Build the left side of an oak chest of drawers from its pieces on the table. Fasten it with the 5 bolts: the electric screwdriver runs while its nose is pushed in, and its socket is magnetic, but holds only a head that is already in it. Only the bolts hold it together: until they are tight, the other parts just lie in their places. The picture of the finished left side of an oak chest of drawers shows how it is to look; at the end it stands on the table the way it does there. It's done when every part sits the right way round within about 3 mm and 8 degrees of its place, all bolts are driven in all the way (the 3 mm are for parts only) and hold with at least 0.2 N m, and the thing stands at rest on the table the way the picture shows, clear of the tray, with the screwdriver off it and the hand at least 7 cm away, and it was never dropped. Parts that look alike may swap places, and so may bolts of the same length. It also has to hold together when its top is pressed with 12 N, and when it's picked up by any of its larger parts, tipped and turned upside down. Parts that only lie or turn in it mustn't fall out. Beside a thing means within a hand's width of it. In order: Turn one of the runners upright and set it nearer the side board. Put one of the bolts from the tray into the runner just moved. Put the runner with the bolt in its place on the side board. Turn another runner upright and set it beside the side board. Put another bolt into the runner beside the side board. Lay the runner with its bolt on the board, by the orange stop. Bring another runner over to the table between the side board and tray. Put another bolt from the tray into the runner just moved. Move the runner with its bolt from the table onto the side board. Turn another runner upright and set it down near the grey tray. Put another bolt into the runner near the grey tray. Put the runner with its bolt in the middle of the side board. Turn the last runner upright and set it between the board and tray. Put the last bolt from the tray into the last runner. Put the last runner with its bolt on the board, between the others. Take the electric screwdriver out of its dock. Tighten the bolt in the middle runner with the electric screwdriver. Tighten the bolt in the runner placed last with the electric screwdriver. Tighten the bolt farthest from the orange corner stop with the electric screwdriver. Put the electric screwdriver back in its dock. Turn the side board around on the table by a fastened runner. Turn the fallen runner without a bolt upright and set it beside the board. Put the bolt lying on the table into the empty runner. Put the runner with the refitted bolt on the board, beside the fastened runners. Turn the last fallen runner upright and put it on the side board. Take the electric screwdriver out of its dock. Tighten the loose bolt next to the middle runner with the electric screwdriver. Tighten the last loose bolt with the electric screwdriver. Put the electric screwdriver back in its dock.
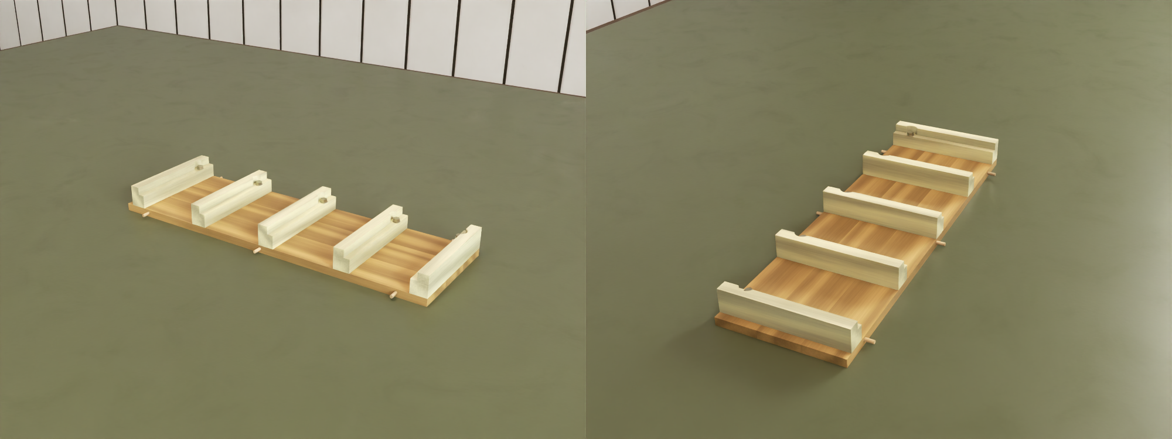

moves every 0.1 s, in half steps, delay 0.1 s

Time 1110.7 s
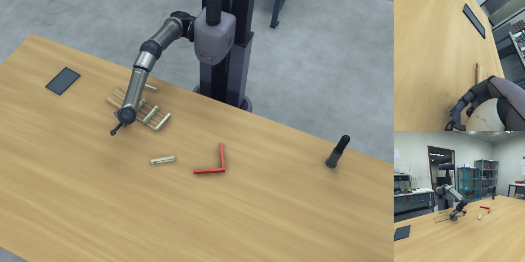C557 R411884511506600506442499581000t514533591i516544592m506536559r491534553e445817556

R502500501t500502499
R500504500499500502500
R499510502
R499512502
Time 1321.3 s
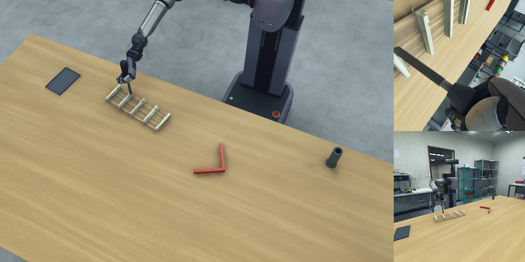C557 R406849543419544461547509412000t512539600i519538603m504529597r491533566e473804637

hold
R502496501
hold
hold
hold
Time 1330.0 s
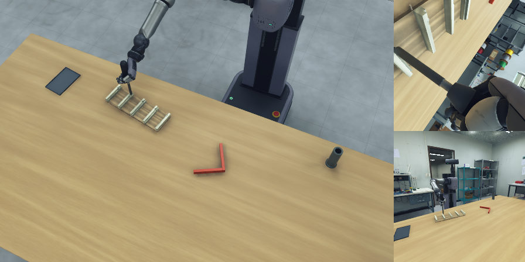C557 R406849543417545467541509409000t512539600i519538603m504529597r491533566e473800635

hold
hold
hold
hold
hold
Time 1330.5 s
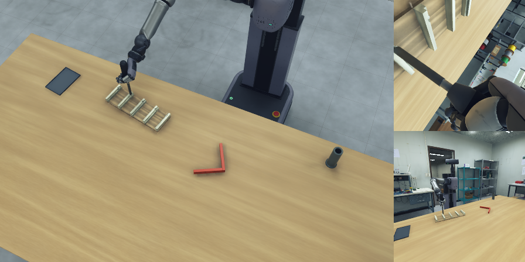C557 R406849543416544468539509409000t512539600i519538603m504529597r491533566e473799634

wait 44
R504496501
hold
hold
R504498501
hold
R504502501
hold
hold
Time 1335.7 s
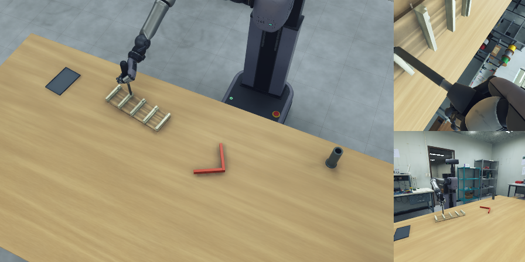C557 R406850543416544468539509409000t512539600i519538603m504529597r491533566e473799634

hold
hold
hold
hold
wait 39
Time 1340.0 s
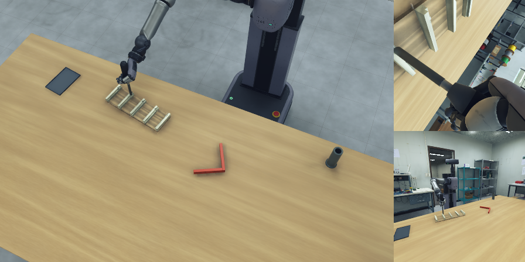C557 R406850543416544468539509409000t512539600i519538603m504529597r491533566e473799634

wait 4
R502498501
hold
R502500501
hold
R503502500
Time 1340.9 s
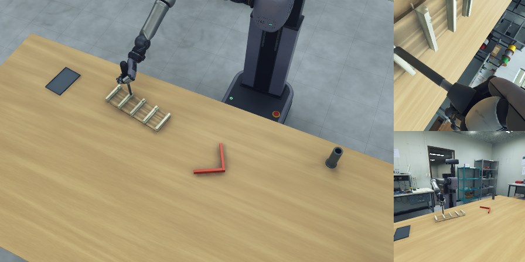C557 R406850543416544468539509409000t512539600i519538603m504529597r491533566e473800634

R503504500
hold
hold
R502502501500500500500
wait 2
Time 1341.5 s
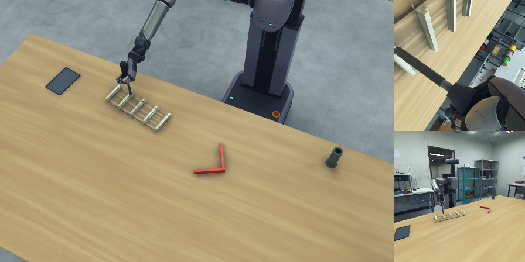C557 R406850543416545468539509409000t512539600i519538603m504529597r491533566e473800634

R503502500
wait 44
R502504501
R502506501
hold
R502506501
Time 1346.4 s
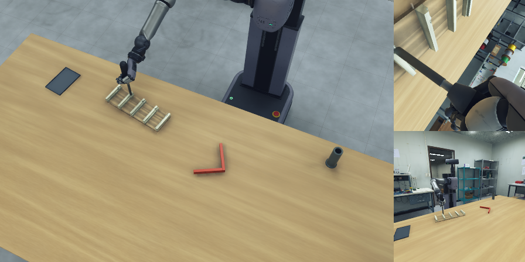C557 R406851543416545468539509409000t512539600i519538603m504529597r491533566e473800634

R502506501
R502508501
hold
hold
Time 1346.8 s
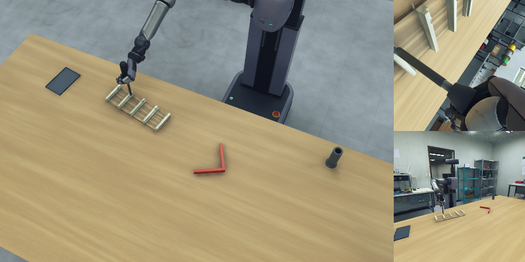C557 R405851543416545468539509409000t512539600i519538603m504529597r491533566e473801634

hold
R503506500
hold
hold
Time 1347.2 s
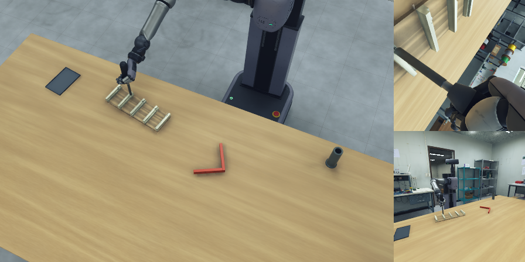C557 R405851543416545468539509408000t512539600i519538603m504529597r491533566e473801634

R503506500
hold
hold
R503506500
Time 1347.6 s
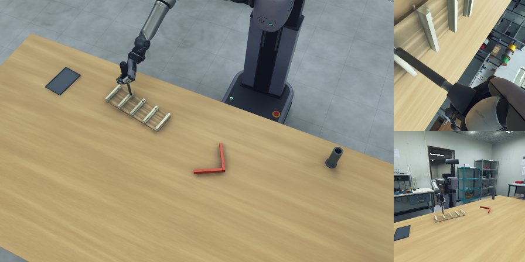C557 R406851543416545468539509409000t512539600i519538603m504529597r491533566e473801634

hold
R503508500
hold
hold
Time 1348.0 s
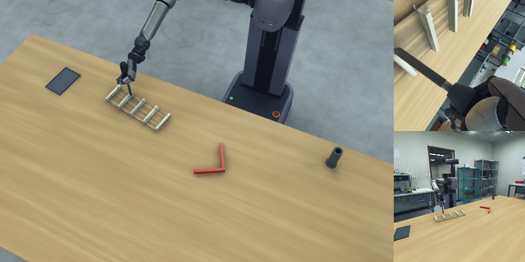C557 R406851543416545468539509409000t512539600i519538603m504529597r491533566e473801634

R502508501
hold
hold
hold
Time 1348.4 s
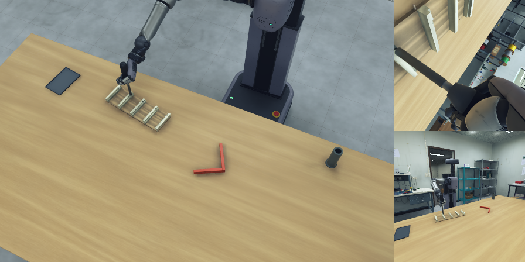C557 R405852543416545468539509409000t512539600i519538603m504529597r491533566e473802634

hold
hold
hold
R503506500
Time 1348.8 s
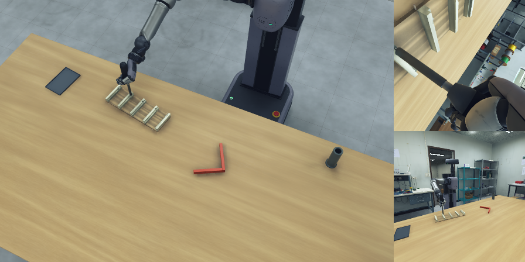C557 R405852543416545468539509409000t512539600i519538603m504529597r491533566e473802634

R503508500
hold
hold
R503508500
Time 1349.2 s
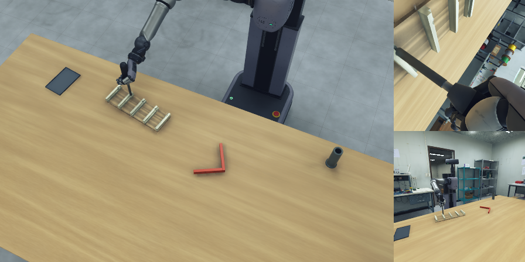C557 R405852543416545468539509409000t512539600i519538603m504529597r491533566e473802634

hold
hold
R504508501
hold
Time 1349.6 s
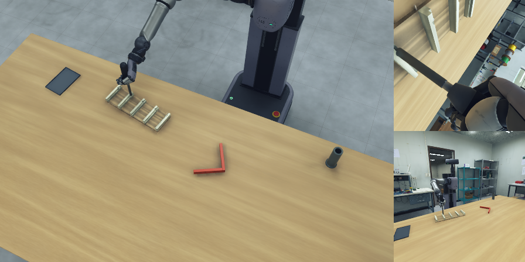C557 R406852543416545468539509409000t512539600i519538603m504529597r491533566e473802634

R503508502
hold
R502508501
R502510501
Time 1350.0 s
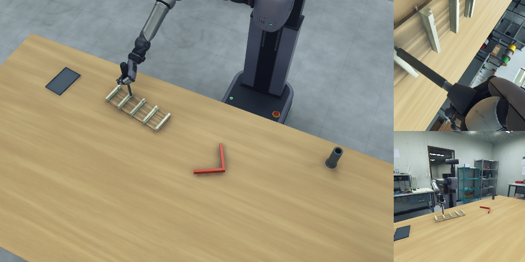C557 R406852543416545468539509409000t512539600i519538603m504529597r491533566e473802634

hold
hold
R502510501
hold
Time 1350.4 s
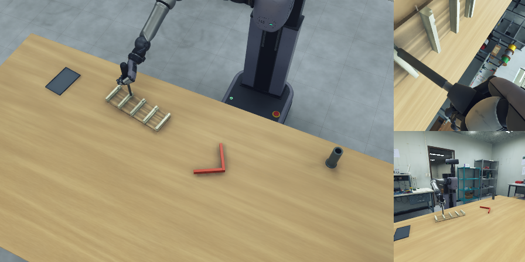C557 R406853543416545468539509409000t512539600i519538603m504529597r491533566e473802634

hold
hold
hold
hold
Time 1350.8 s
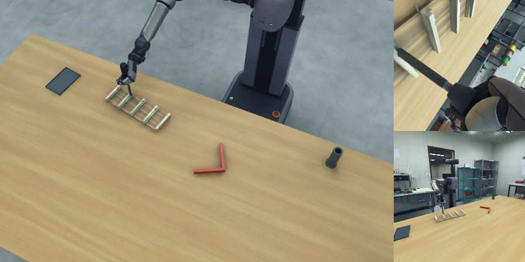C557 R405853543416545468539509409000t512539600i519538603m504529597r491533566e473803634

hold
hold
hold
hold
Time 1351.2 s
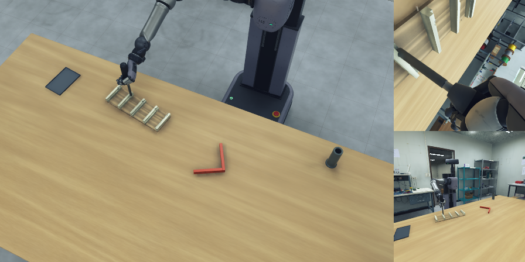C557 R405853543416545468539509408000t512539600i519538603m504529597r491533566e473803634

hold
hold
R504504501
R503498502i493481488
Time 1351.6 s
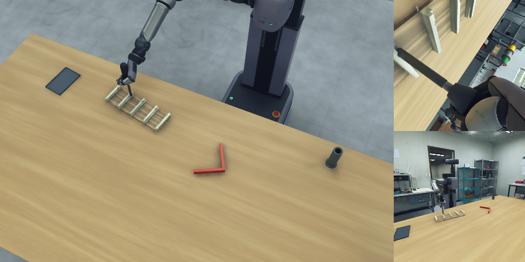C557 R406853543416544468540509409000t512539600i519537603m504529597r491534566e473803634

R506494499504502501500i493481487
R510496487515500504500
R514500475525500506500
R514504465537500510500
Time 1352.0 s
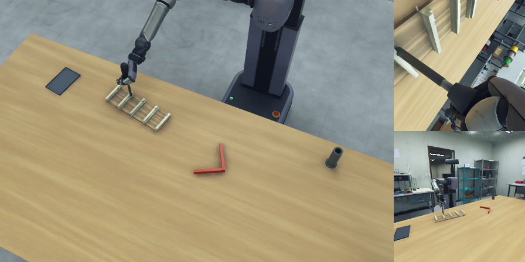C557 R406852542416545470540515409000t512539600i519537603m504529597r491533566e474798630

R514506461543502512500i493481488
R517508458546502512500
R517510458546502512500
R516512462542502511500i493481488
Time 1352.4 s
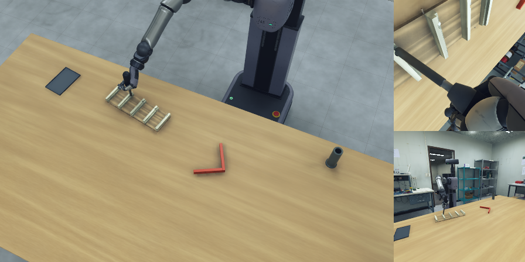C557 R408854535412545481538539416000t512539600i519538604m504529597r491533566e482791612

R514512468536500509500
R512508481
R507502490
R505494496504502501500i493480487
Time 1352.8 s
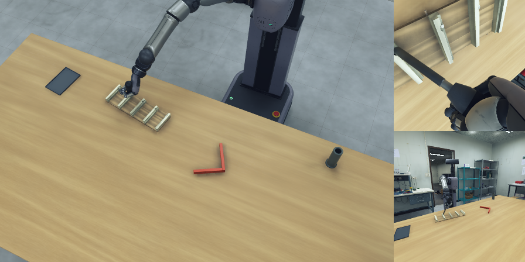C557 R409855531411543488536553423000t512539600i519538604m504529597r491533566e487792603

R505488496
R508480493
R507472490
R507466488
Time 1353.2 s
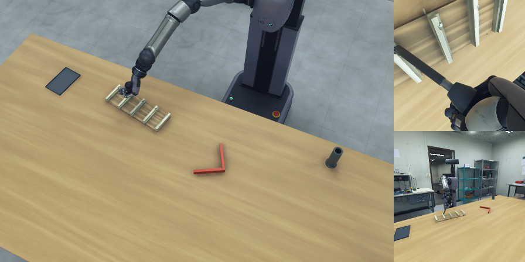C557 R410853530410543489535553423000t512539600i519538603m504529597r491533566e488792602

R507466488
R507474490
R506484495
hold
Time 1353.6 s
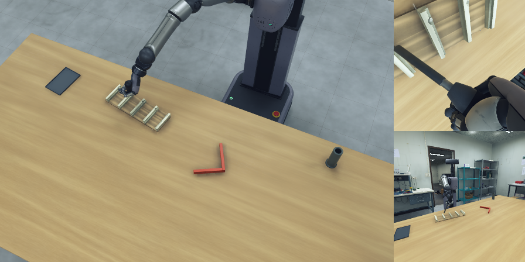C557 R410850528410543489535553423000t512539600i519538603m504529597r491533566e489791601

hold
hold
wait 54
R505488504498498499500
R507476508494496498500
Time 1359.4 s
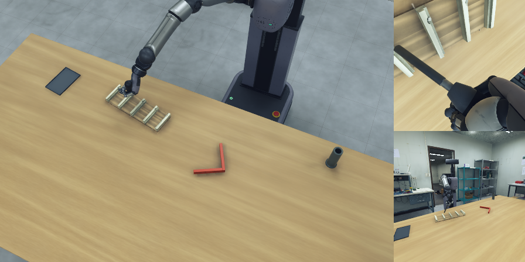C557 R410849528410543488535553423000t512539600i519538603m504529597r491533566e489790601

R510462517488494496500
R515452534479488494500
R523454550470482490500
R531464566462478487500
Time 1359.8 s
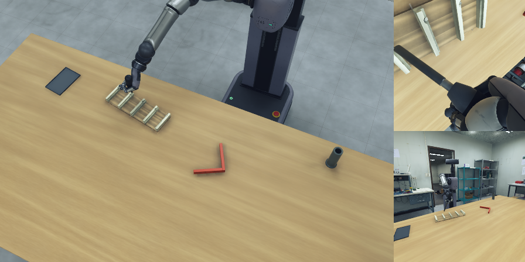C557 R412844532412544480541545420000t512539600i519538603m504529597r491533566e485784611

R537480568458474483500
R539498564459474482500
R535508554463476482500
R526514542468480486500i493480487
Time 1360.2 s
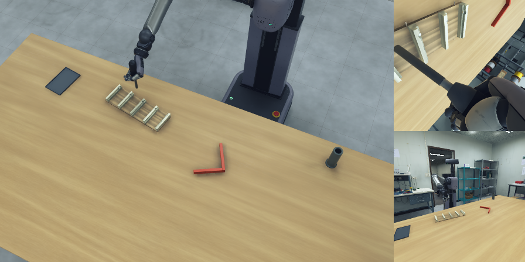C557 R417843542421545458555522419000t512539600i519537603m504529597r491533566e475790638

R515514534477486490500
R505514526485492494500
R502510517491496496500
R503506510
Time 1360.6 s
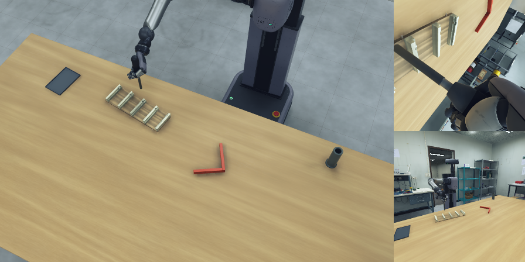C557 R419846546426543449561511421000t512539600i519537603m504529597r491533566e473802648

R504502505498498499500
R503498502
hold
hold
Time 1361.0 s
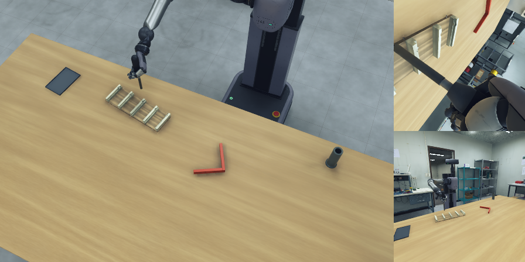C557 R419846546426543448561510422000t512539600i519537603m504529597r491533566e473803649

hold
B500498500
B500488500
B500472500
B499459500
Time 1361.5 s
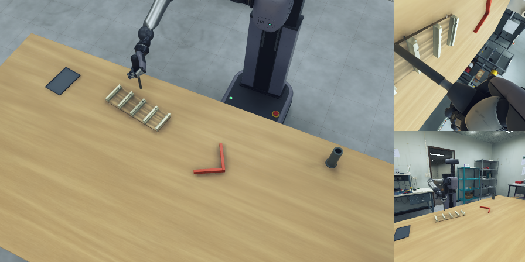C557 R417846547426543448561510422000t512539600i519537603m504529597r491533566e468803651

B499453500
B500455500
B500466500
B500482500
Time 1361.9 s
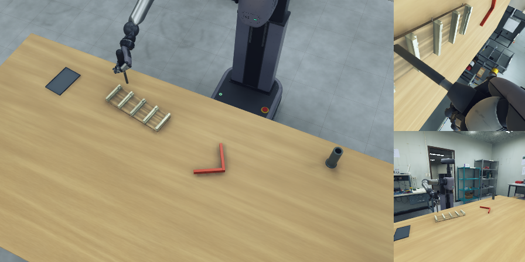C557 R398847557427543448561509422000t512539600i519537603m504529597r491533566e451803659

hold
hold
hold
hold
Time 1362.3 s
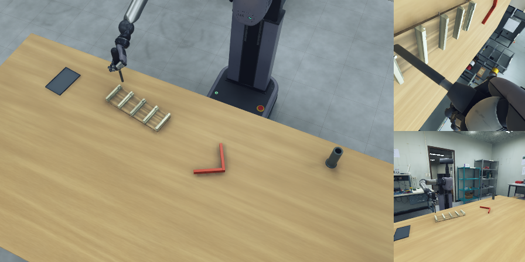C557 R397846557426543448561510422000t512539600i519537603m504529597r491533566e450803659

hold
hold
hold
hold
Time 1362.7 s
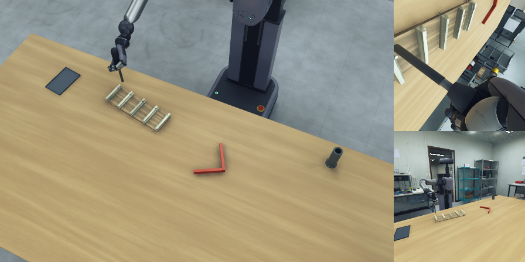C557 R396846557426543448561510422000t512539600i519537603m504529597r491533566e450803660

hold
hold
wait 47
R500498497500504500500
R493500492500512500500
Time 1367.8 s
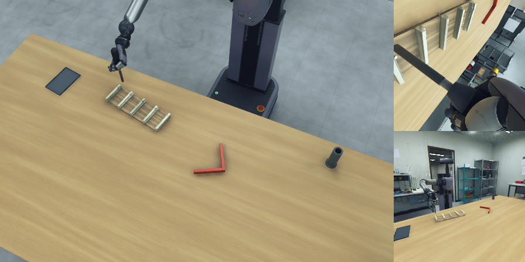C557 R396846557426543448561510421000t512539600i519537603m504529597r491533566e450803659

R487502488500522500500
R485502484497530500500
R485500484497534500500
R485498486496534502500
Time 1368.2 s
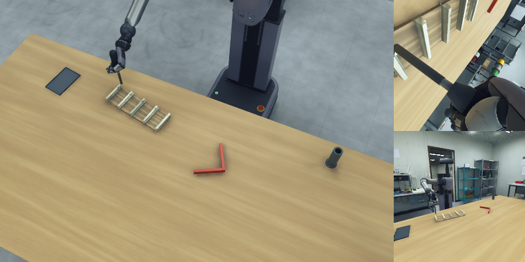C557 R394848555420543458550509414000t512539600i519537603m504529597r491533566e450797653

R486498492499528502500
R489502494499520502500
R494504498
R498502499500506500500
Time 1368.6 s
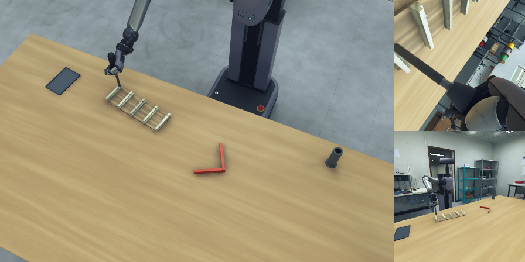C557 R391848554415542469538508408000t512539600i519537603m504529597r491533566e452792646

hold
hold
hold
hold
hold
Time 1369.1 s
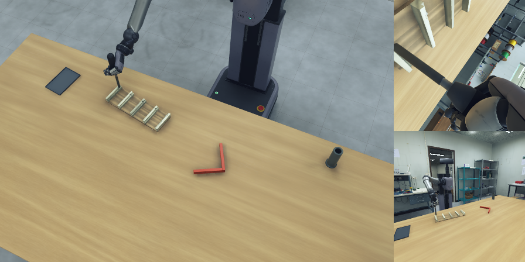C557 R391849554414542470537508407000t512539600i519537603m504529597r491533566e452791645

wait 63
Rt503517493
hold
hold
Rt503517492
hold
hold
hold
hold
hold
hold
hold
hold
hold
hold
hold
hold
hold
hold
R502498501
hold
R500500500
hold
hold
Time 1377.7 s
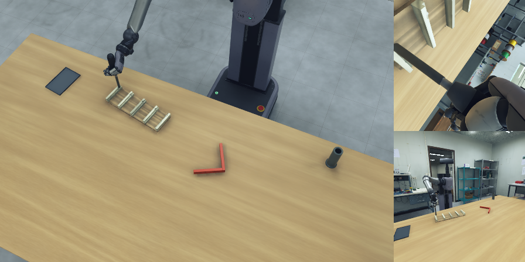C557 R390849554414542470537508407000t512539600i519537603m504529597r491533566e452792645

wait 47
R502498501
R502500501
hold
hold
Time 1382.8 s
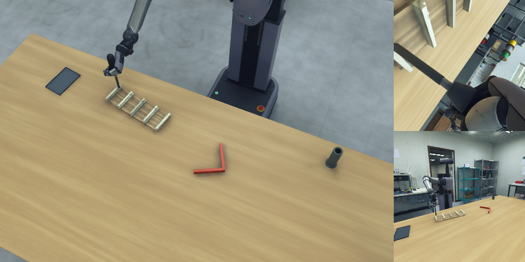C557 R390849554414542470537508407000t512539600i519537603m504529597r491533566e452792644

hold
hold
hold
hold
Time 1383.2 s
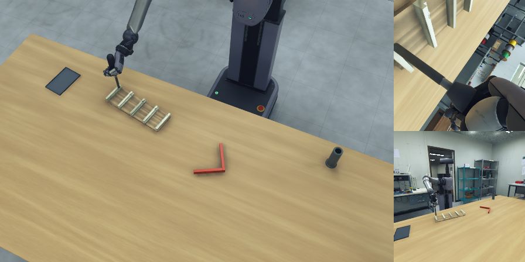C557 R390850554414542470537508407000t512539600i519537603m504529597r491533566e452792644

hold
hold
hold
hold
R504496501
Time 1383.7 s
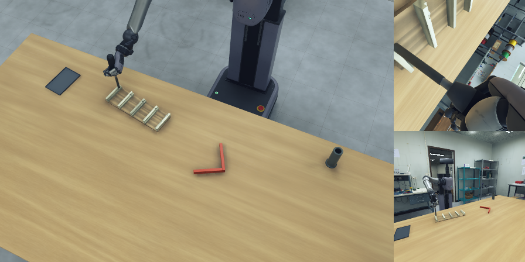C557 R390850554414542470537508407000t512539600i519537603m504529597r491533566e452792644

hold
hold
hold
hold
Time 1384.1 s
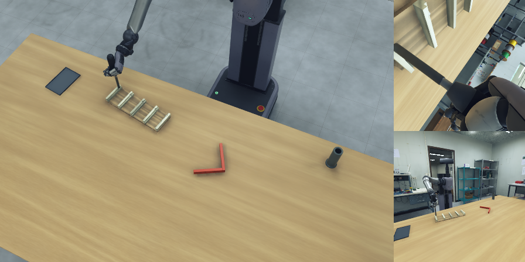C557 R390850554414542470537508407000t512539600i519537603m504529597r491533566e452792644

hold
hold
hold
hold
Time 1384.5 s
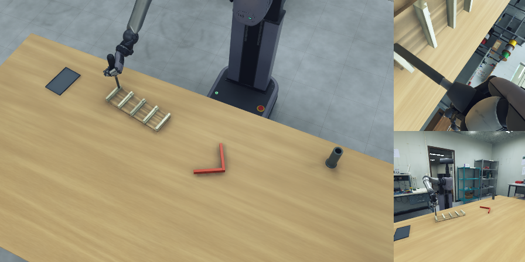C557 R390850554414542470537508407000t512539600i519537603m504529597r491533566e452792644

hold
hold
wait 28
R503498502
R502498501
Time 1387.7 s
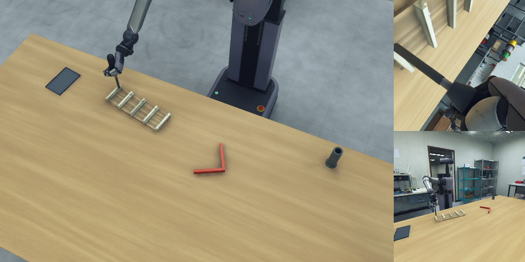C557 R390850554414542470537508407000t512539600i519537603m504529597r491533566e452792644

R502500501
hold
R502500501
hold
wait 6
